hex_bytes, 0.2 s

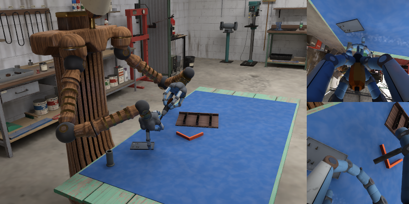R -16 751 1603, 22 77 60, 94 0 -34, 0, tips 0 -7 161, 118 0 176, 0 8 162, -118 0 176. L 79 633 1719, -52 60 -61, 73 68 4, 24, tips 0 21 179, 22 0 178, 0 -23 179, -21 0 178. Base. Camera 866, -1 33 94, 100 3 0

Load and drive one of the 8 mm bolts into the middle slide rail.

8108097FF800800800FFF800800800800800800800800800800800800800800800800800800F36800800800800800800800800800800800800800800800
